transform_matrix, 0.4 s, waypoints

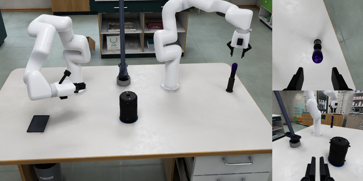R 399 -245 239, -49 85 -18, 87 50 0, 8. L 140 731 286, 1 0 -100, 42 91 0, 56. Camera 1772 -24 1119, -83 5 -56, 6 100 0
right matrix: -0.090 0.866 -0.491 0.399 0.157 0.499 0.852 -0.245 0.984 0.000 -0.180 0.239; gripper: 0.008
left matrix: -0.907 0.422 0.008 0.140 0.422 0.907 -0.002 0.731 -0.008 0.002 -1.000 0.286; gripper: 0.056

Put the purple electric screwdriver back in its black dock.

done
